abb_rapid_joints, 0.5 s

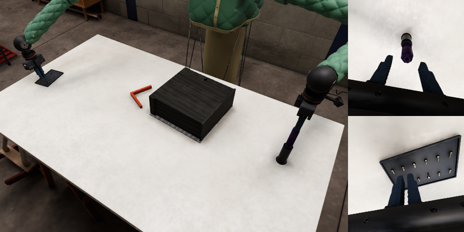R joints 83 52 -118 45 -54 68 68, 870 -719 798, -2 24 -97, -100 -9 0, 8. L joints 75 82 -78 100 88 -86 -73, 676 660 1008, 0 0 -100, 100 0 0, 52. Torso joints 722. Base. Camera 1524 628 1758, -59 -38 -71, -54 84 0
T_ROB_R: MoveAbsJ [83.5,51.8,-118.3,44.9,-53.6,68.1,67.8], vmax, fine, tool0;
T_ROB_R: g_MoveTo 7.8;
T_ROB_L: MoveAbsJ [74.9,82.2,-78.4,99.6,87.5,-86.4,-72.8], vmax, fine, tool0;
T_ROB_L: g_MoveTo 52.2;
Set_torso [722.2];
Set_base [0.0,0.0,0.0];

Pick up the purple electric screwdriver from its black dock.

T_ROB_R: MoveAbsJ [81.2,50.5,-117.5,42.2,-52.5,67.2,68.2], vmax, fine, tool0;
T_ROB_R: g_MoveTo 8.9;
T_ROB_L: MoveAbsJ [70.1,81.1,-79.8,97.7,86.6,-80.4,-72.7], vmax, fine, tool0;
T_ROB_L: g_MoveTo 61.5;
Set_base [-0.1,0.0,0.0];
